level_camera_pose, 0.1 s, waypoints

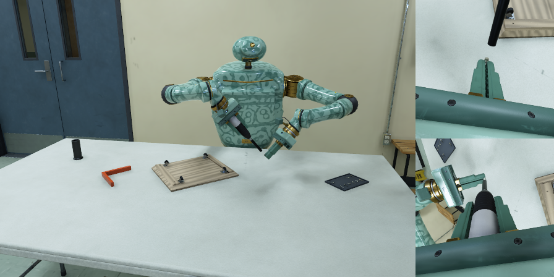R 129 356 1233, 64 76 11, -75 65 -13, 31. L 243 480 1252, -68 72 -12, -17 1 98, 2. Base. Camera 578, -1 30 95, 100 2 0
R532589558564576511425565487031 L561620563432572488483501598002 B500500500

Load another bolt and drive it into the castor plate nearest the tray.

R534590558563577511424564486000 L561620563432572488483501598000
